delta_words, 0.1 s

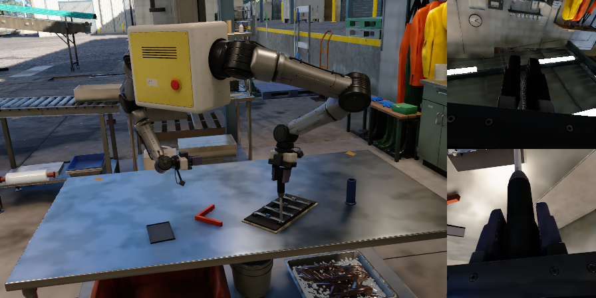R 188 609 1491, -15 97 -20, 80 0 -61, 34. L -150 649 1874, 92 4 39, -39 0 92, 8. Base. Camera 819, -2 31 95, 100 5 0

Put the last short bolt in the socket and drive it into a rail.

R down 3 close 34 L right 0 tipaway 0 open 1 B500500500
